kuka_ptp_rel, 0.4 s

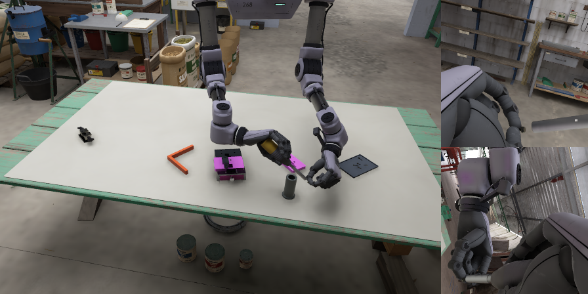R joints 8 -5 84 83 -62 -125, 538 -2 209, 69 53 -50, -15 77 62, 19, tips 15 29 125, 22 64 126, 5 62 125, -12 55 122, -30 57 109. L joints 11 -5 72 54 -30 -10, 591 83 131, 30 -74 -61, -95 -22 -20, 0, tips 16 -40 108, 21 -51 109, 5 -45 64, -12 -42 57, -28 -40 52. Torso joints 605. Base. Camera 1331 -288 827, -81 9 -58, 9 100 1

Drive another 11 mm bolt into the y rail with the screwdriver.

R: PTP_REL {A1 0.12, A2 -0.01, A3 -0.10, A4 0.01, A5 0.01, A6 -0.02}
R: GRIP(4.3)
L: PTP_REL {A1 0.12, A2 0.02, A3 -0.10, A4 0.03, A5 0.01, A6 -0.02}
SET_base({forward -15.1, left -31.3, turn_left 9.48})
